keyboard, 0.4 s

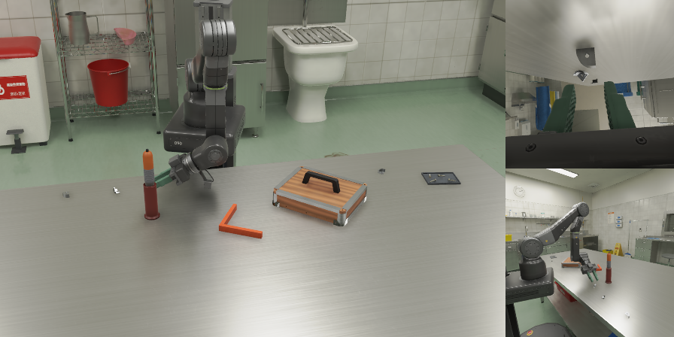R -296 953 1697, -86 51 -1, 1 0 -100, 30. Base. Camera 1005, 1 47 88, 100 -1 0

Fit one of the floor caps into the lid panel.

> a3 f7 w1
